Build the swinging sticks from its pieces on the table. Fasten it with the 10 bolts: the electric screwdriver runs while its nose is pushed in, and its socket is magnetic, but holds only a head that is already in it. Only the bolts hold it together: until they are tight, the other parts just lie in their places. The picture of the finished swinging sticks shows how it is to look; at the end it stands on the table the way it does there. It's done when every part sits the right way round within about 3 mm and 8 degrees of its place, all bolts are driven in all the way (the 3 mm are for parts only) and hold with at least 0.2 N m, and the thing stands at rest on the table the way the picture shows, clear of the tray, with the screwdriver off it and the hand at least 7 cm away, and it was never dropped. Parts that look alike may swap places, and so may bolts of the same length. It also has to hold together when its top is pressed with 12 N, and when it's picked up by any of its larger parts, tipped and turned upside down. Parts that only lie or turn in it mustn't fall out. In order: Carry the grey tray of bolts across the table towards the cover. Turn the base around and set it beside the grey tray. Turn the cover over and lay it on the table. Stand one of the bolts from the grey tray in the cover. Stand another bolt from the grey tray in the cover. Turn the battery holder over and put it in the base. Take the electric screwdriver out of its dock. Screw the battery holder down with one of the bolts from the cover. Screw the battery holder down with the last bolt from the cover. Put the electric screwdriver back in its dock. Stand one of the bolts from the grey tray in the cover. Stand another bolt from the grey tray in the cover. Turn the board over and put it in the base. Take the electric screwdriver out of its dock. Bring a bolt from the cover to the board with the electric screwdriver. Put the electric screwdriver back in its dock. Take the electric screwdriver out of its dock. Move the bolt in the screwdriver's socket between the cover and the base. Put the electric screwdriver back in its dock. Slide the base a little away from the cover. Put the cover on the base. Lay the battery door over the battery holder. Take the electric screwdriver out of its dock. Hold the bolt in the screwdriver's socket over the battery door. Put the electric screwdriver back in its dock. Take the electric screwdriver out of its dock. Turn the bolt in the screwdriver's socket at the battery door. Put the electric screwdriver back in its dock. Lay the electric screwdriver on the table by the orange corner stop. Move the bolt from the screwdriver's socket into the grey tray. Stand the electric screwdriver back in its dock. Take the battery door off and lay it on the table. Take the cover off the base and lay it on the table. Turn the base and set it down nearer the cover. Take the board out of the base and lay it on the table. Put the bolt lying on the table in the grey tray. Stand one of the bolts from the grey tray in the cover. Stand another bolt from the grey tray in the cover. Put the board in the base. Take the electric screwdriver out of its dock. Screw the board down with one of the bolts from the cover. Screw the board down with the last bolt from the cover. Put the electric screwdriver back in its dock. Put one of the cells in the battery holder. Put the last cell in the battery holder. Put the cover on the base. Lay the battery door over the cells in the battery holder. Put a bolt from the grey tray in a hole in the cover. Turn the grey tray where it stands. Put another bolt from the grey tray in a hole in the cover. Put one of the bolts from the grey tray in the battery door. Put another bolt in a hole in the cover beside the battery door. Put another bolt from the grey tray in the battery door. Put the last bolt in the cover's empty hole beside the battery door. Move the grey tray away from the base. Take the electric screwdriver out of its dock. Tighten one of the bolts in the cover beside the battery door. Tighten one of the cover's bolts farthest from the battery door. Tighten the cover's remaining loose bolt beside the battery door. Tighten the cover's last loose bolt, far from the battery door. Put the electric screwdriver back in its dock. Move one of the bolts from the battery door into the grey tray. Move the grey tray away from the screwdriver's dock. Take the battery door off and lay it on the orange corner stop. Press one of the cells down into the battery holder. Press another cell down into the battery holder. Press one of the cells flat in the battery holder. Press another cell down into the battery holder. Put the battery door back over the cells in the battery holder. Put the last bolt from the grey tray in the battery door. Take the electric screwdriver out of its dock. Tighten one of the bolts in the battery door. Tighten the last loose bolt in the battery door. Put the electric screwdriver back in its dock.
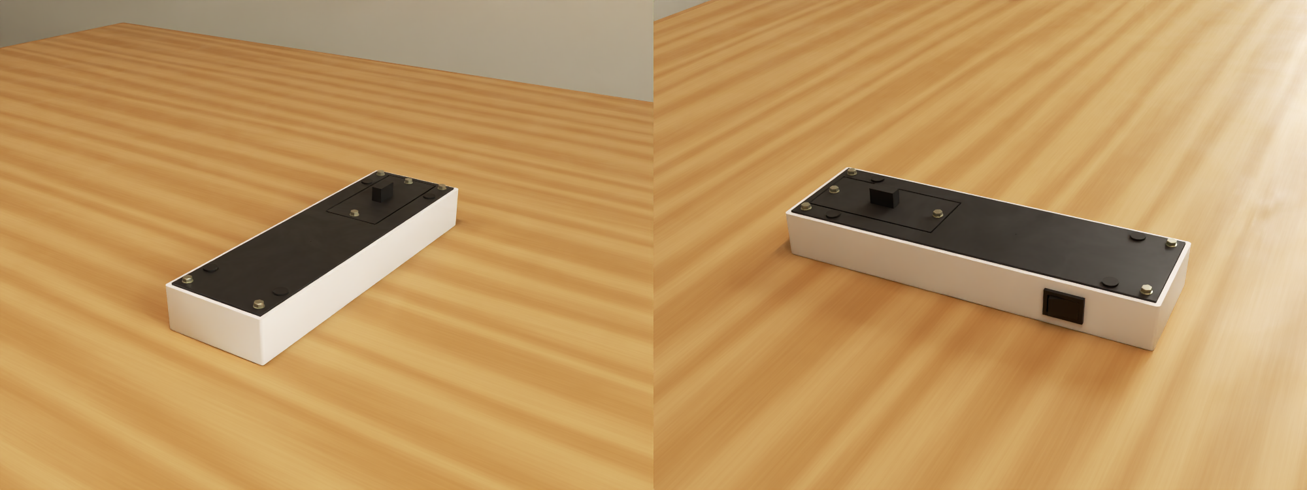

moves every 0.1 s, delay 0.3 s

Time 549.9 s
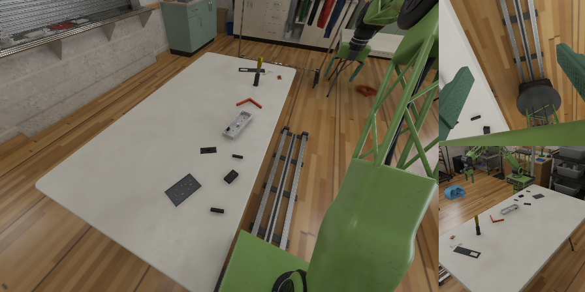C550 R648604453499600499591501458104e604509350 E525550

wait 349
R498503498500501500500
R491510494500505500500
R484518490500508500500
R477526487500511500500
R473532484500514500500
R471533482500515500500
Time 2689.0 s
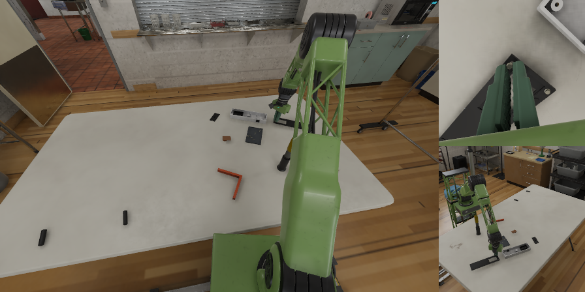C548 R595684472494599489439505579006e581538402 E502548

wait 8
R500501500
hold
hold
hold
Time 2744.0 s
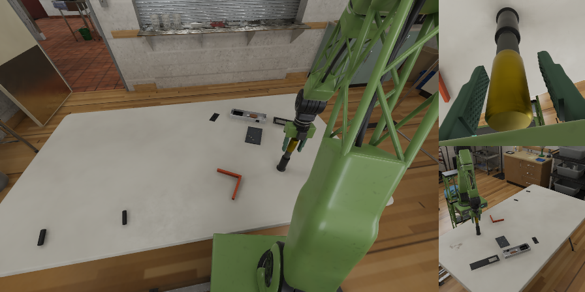C548 R583649379499599485600500496060e571481340 E502548

R500500500500500500460
R500500500500500500461
hold
hold
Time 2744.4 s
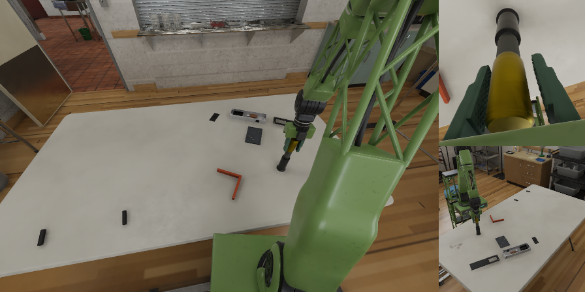C548 R583650379499599485600500496039e571481340 E502548

hold
hold
hold
hold
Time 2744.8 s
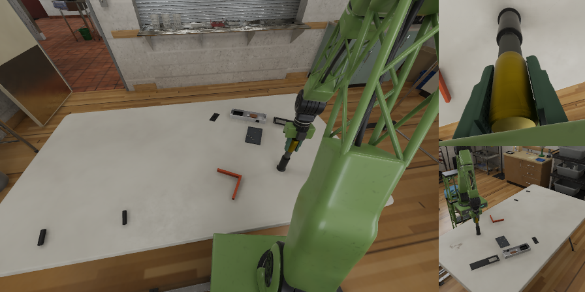C548 R583650379498599485600501497035e571481340 E502548

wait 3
R502499500
R501491501
R501479501
R500465500
R499455499
R499451500
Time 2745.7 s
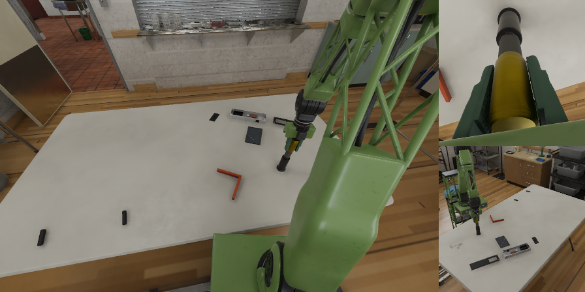C548 R583649379499599485600501496035e570481339 E502548

R500451503
R502463514500502500500
R503479526500505500500
R505496537500507500500
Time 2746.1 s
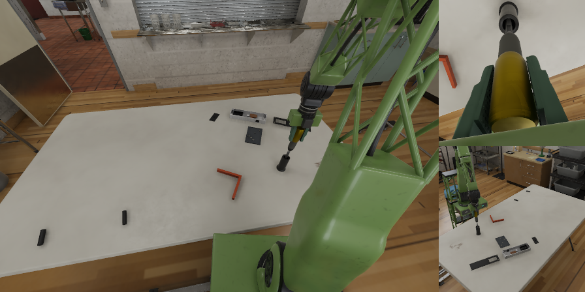C548 R582630379499599485600500497035e566473322 E502548

R507506542501508500500
R508510546501509500500
R508510549500509500500
R508510549501509500500
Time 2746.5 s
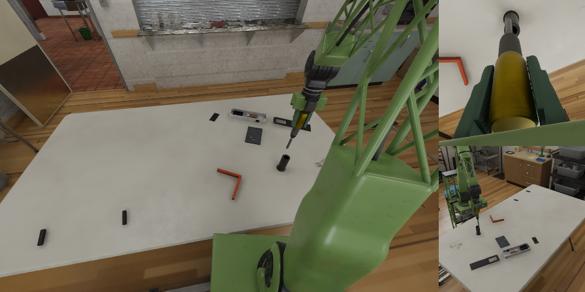C548 R584620389498599485600500490035e565472321 E502548

R509510549501509500500
R508510548501509500500
R506510549501509500500
R506510548501509500500
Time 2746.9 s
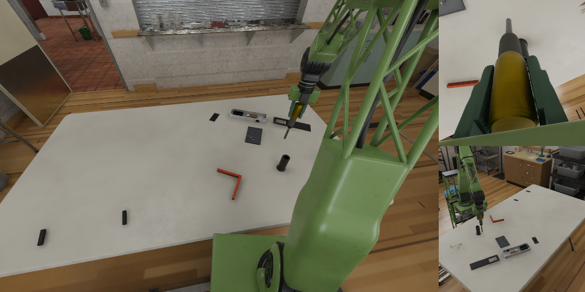C548 R587624411496599486597501476035e569480338 E502548

R508511548500509500500
R508511548500509500500
R506511548501509500500
R505510548501509500500
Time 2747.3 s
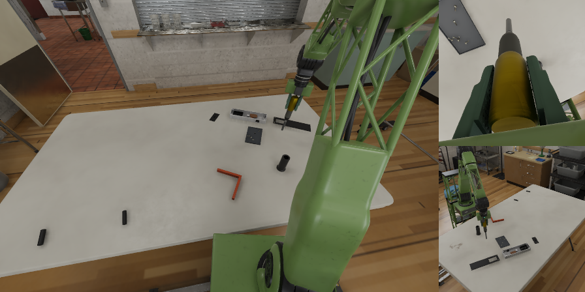C548 R590629432494599487593501463035e573490354 E502548

R506510548501509500500
R506510548500509500500
R506509547500509500500
R506510545500509500500
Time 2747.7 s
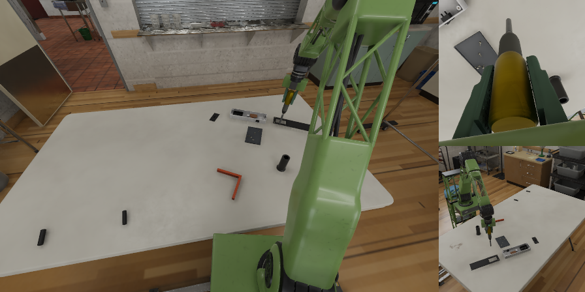C548 R593634454492599488587501450035e576502370 E502548

R506509541501508500500
R505507533501506500500
R504505522500504500500
R503502513
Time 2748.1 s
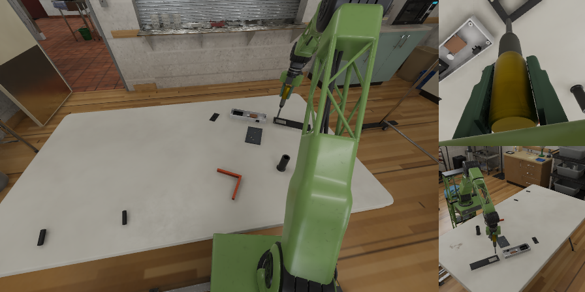C548 R596638475490599488579501439035e579516385 E502548

R502500506501501500500
R501499502
R500499500
hold
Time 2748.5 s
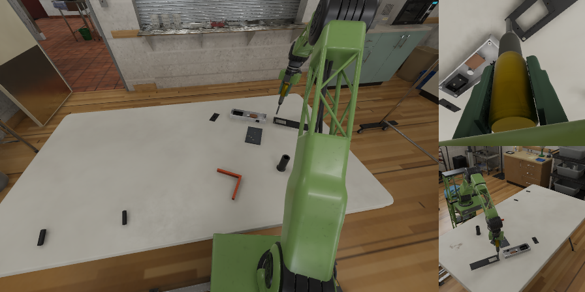C548 R597641486489599489575501434035e580525392 E502548

hold
hold
hold
hold
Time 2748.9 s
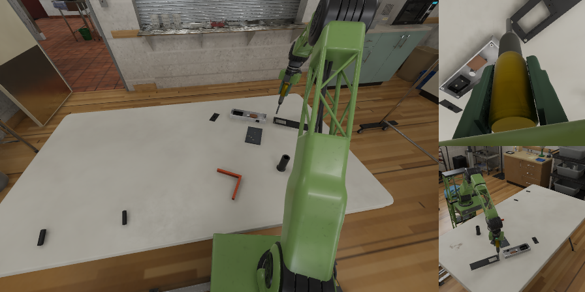C548 R598641486488599489575502433035e580525392 E502548

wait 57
R499501498
R497507494
R496510492
R497508495
R498505498
hold
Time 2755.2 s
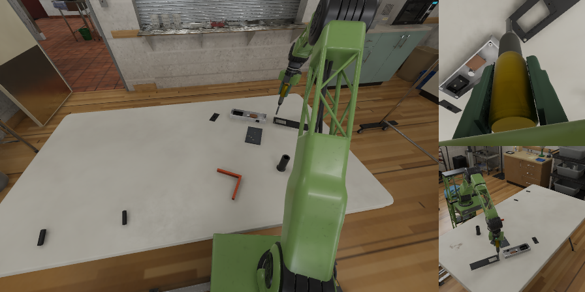C548 R597643485488599489575502433035e580525392 E502548

R500501500
hold
hold
hold
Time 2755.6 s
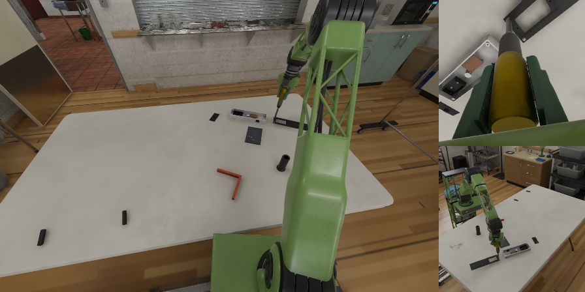C548 R596646484488599489575501433035e580525392 E502548

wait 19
R500498501
hold
hold
hold
hold
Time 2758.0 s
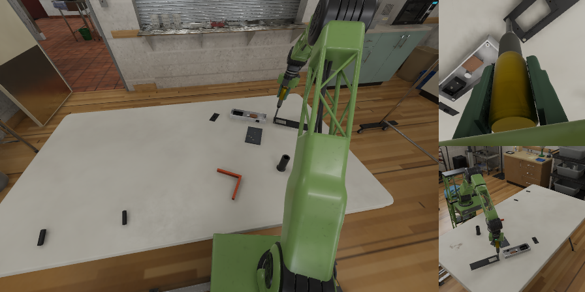C548 R596646484488599489575502433035e580525392 E502548

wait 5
R500500500
R500502500
R500503500500495500500
R500501499500487500500
R500500499500482500500
R501499500500481499500
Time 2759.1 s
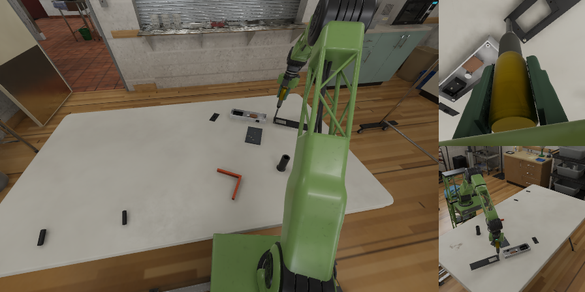C548 R596647484489599489575502434035e580525392 E502548

R501500500500482499500
R500500499500482500500
R501500500500481500500
R502500500500481500500
